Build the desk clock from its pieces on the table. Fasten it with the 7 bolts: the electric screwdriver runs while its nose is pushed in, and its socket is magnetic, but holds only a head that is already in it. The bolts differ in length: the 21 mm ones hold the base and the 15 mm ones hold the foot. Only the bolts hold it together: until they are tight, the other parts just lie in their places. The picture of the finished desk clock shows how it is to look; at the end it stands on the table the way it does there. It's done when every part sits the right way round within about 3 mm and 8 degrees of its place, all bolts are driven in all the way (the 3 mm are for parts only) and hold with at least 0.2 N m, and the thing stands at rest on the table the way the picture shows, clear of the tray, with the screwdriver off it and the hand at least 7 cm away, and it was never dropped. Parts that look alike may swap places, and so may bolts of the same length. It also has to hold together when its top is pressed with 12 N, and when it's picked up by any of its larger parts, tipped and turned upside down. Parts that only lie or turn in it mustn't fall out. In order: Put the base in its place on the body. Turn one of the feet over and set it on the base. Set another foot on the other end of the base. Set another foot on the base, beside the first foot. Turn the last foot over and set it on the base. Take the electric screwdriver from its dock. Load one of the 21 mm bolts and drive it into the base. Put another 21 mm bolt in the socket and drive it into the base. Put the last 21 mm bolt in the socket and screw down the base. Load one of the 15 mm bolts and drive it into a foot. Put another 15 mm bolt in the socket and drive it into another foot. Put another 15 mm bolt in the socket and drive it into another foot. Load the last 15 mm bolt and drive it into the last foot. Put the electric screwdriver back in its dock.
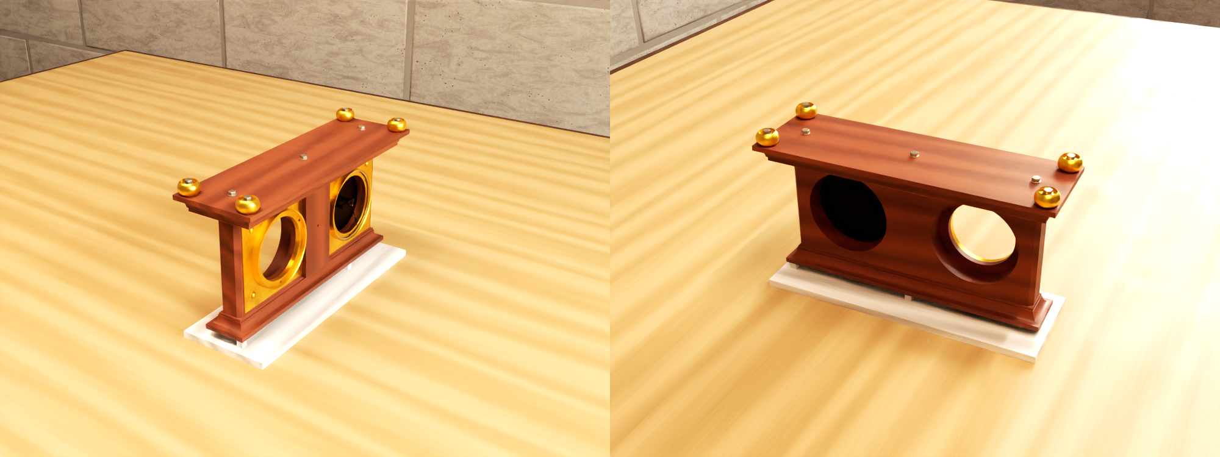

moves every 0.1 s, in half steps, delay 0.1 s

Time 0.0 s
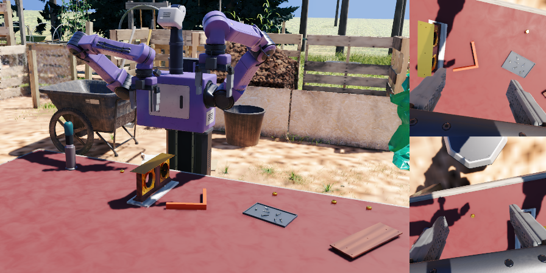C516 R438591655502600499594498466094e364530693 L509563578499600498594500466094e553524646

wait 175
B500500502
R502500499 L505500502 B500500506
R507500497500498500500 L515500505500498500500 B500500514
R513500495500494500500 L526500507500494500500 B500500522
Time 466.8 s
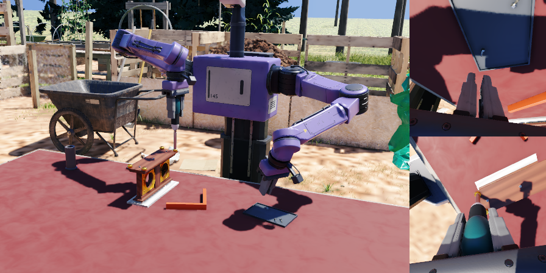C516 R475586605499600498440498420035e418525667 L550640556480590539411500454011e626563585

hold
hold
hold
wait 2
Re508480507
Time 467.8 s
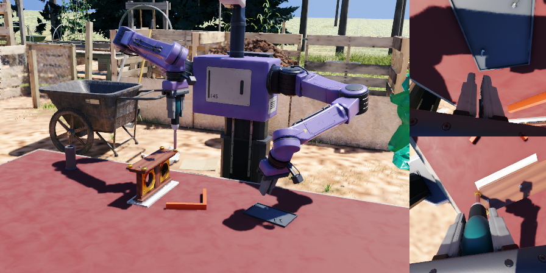C516 R475586605498600498440498420035e419523668 L550640556480590539411500454011e626563585

hold
hold
hold
hold
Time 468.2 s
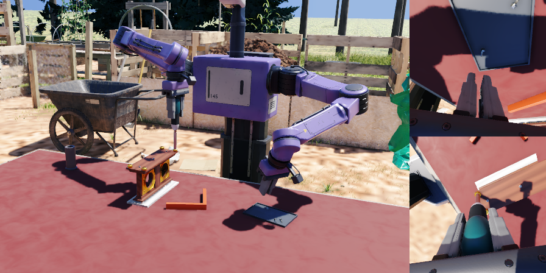C516 R475586605499600498440498420035e419523668 L550640556480590539411500454011e626563585

hold
hold
hold
hold
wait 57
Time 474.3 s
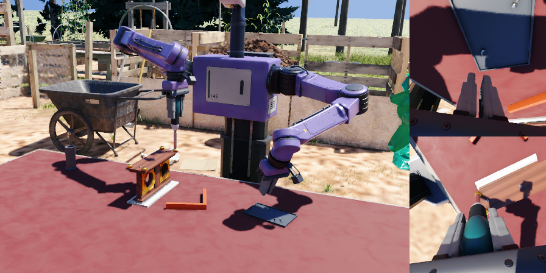C516 R475586605499600498440498420035e419523668 L550640556480590539411500454011e626563585

hold
hold
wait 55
R500496500 L501506497497500499500
R500480500 L499518494492500498500
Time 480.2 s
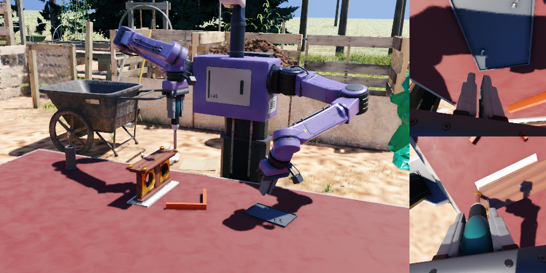C516 R475586605499600498440498420035e419523668 L550640556480590539411500454011e626563585

R500464500 L500532491488502495500
R501450502 L500542491485502492500
R502454504 L501540493487502493500
R501466502 L501532497
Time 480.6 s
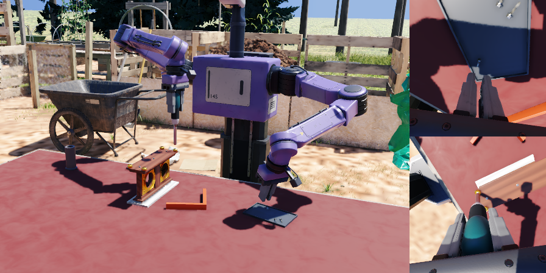C516 R475580605499600498440498420035e420521669 L550646554484593532411500455011e625564584

R500482500 L502522499
L501518502
L503512501
R501498502 L500508500
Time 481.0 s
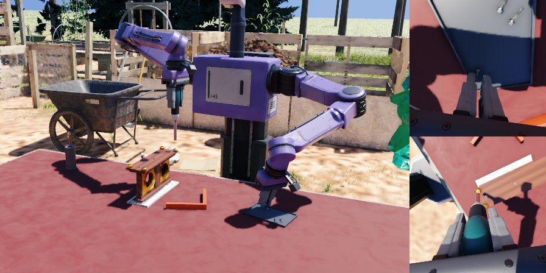C516 R475577605499600498440498420035e421519670 L550650554485594531411500455011e624565584

L500504500
hold
hold
L500500500500500500496
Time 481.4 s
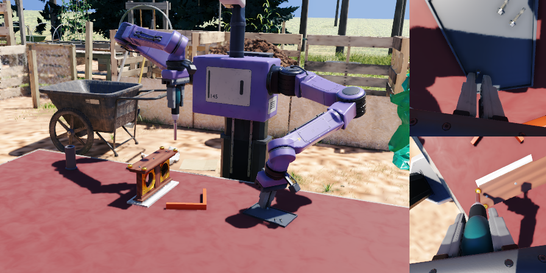C516 R475577605499600498440498420035e421519670 L550651554485594530411500455011e624565584

hold
hold
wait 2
L500500500
L498500496e500508500
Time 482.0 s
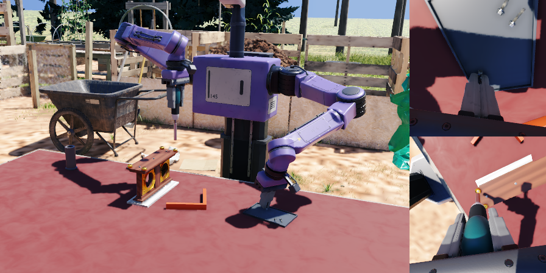C516 R475577605499600498440498420035e421519670 L550651554485594530411500455003e624565584

L496502493495500498500
L497502490487500493500
L498502492478500489500
L498504496469500485500
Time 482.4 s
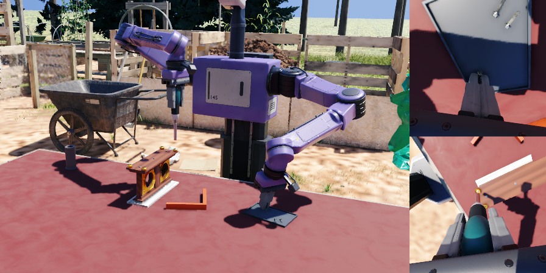C516 R475577605499600498440498420035e421520670 L550651553487596526411500455003e624566584

L499506498469500485500
L499506498473500487500
L499506498482500492500
L500506500
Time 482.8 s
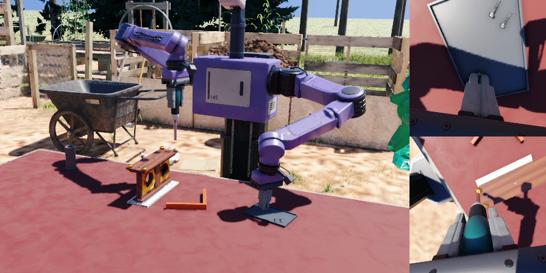C516 R475577605499600498440498420035e421520670 L550652552496600509411500455003e624565583

L501504502496500497500
hold
hold
hold
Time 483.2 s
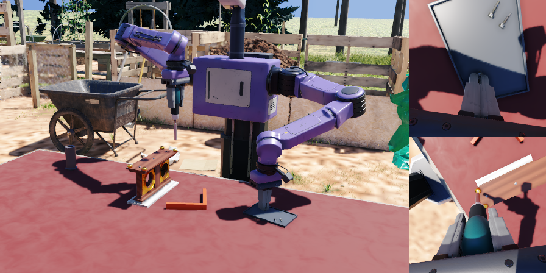C516 R475577605499600498440498420035e421520670 L550652552497600505411500455003e623565583

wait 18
L501502502500500500497
hold
hold
hold
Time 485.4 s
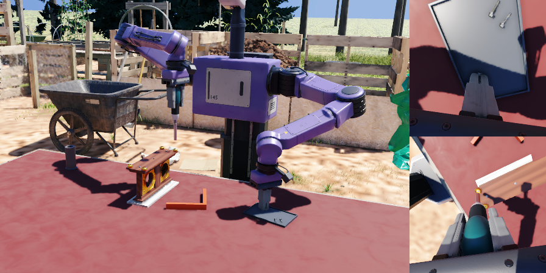C516 R475577605499600498440498420035e421520670 L550652552497600505411500455002e623565583

hold
L500502500503500501507
hold
hold
L500502500500500500500
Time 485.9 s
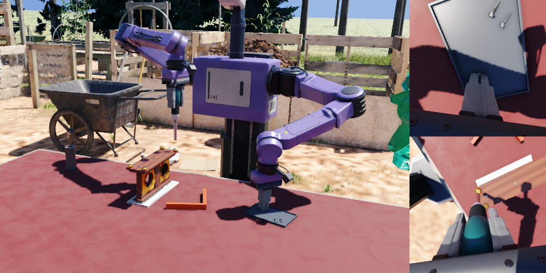C516 R475577605499600498440498420035e421520670 L550652552497600506411500455002e623565583

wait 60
R506498494 L501498502
R514498488 L500490500
R528498476 L498478501499496498500
R544498463 L496468502496490497500
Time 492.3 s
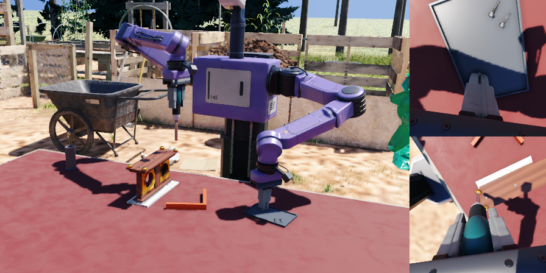C516 R477577604499600499440498420035e422519669 L550652552497600506411500455002e624565583

R560498447 L493466504493482495500
R573498436 L491468505491474491500
R581498430 L488472504490468490500e486494491
R584500428 L487478505489464488500
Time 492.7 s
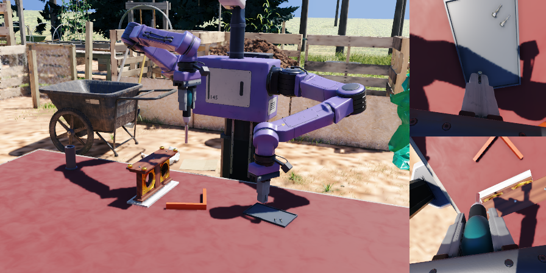C516 R488577594499600499440498420035e430518658 L549646552501600501417501444002e623562583

R579500435 L485482506486462487500
R573498445 L485482506486460487500
R555498459 L485482506486460487500
R539498470 L488480507488460486500
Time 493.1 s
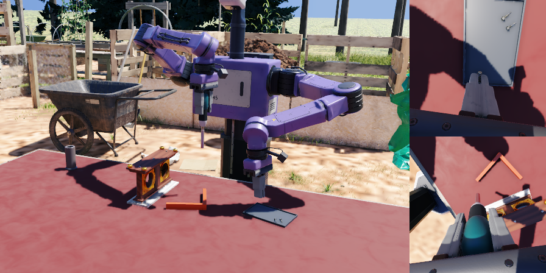C516 R502577582499600499440498420035e444520646 L547642553509599494433502426002e619561580

R520498482 L489482508489460483500e458488481
L487482509491460482500
L485482510492460481500
L487482509493460483500
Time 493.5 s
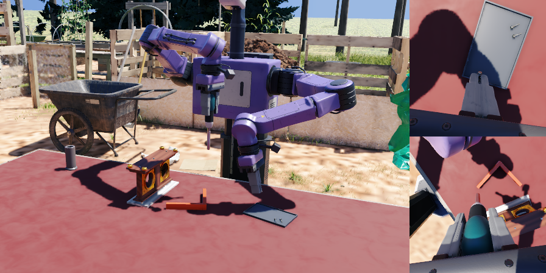C516 R506577579499600498440498420035e450520643 L546639554521597491454502411002e612558577

L488484511495460482500
L490484510495460482500
L488484511494460480500e444482489
L488484511494460480500
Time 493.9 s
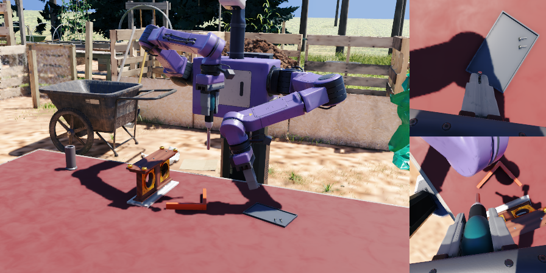C516 R506577579499600498440498420035e450520643 L544635556534594495479502402002e602554574

L485486515497460481500
L485486515500460482500
L485486515501460481500
L485486515504460482500
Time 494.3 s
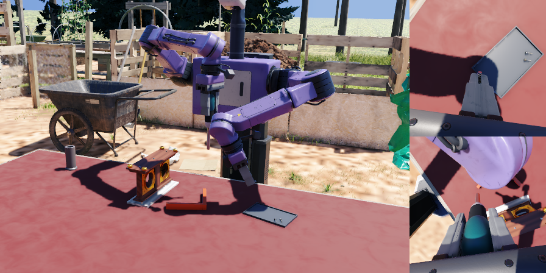C516 R506577579499600498440498420035e450521643 L542633559545589503505501400002e591550573

L485486515504460482500e448490500
L483488516506460481500
L483490516506460481500
L483488516507462483500
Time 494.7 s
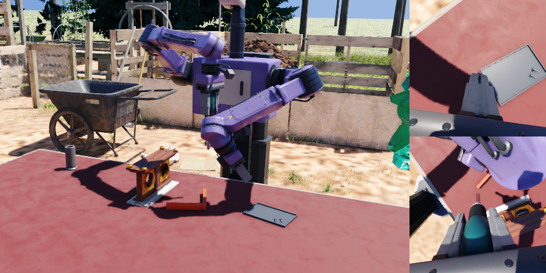C516 R506577579499600498440498420035e450520643 L540630562553583519530502405002e581547573

L483486516505462484500
L482486517508460485500
L480486518509460484500e464506505
L480486518512460484500
